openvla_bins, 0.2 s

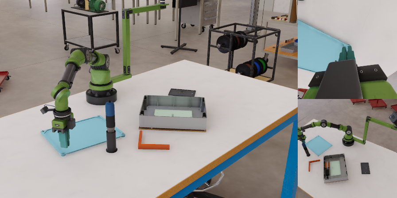R -337 180 1495, -1 92 39, -26 38 -89, 6. Camera 803, 0 -92 -39

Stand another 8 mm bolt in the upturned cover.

128 137 131 128 128 128 10
